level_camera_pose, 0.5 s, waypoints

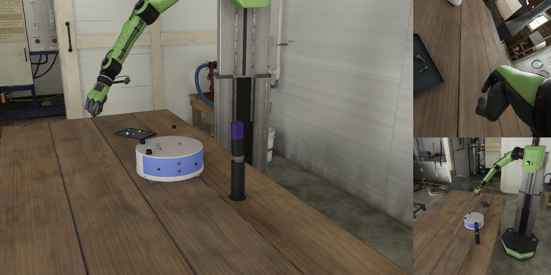R -467 431 1642, -29 95 8, -20 2 -98, 4, tips 17 33 106, 18 61 108, 6 43 74, -10 41 66. Base. Camera 508, 0 31 95, 100 1 0
R383608661471595508480502402004t500500500i500500500m500500500r500500500 B500500500

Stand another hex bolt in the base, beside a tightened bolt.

R413620666480598495511497401005t500499500
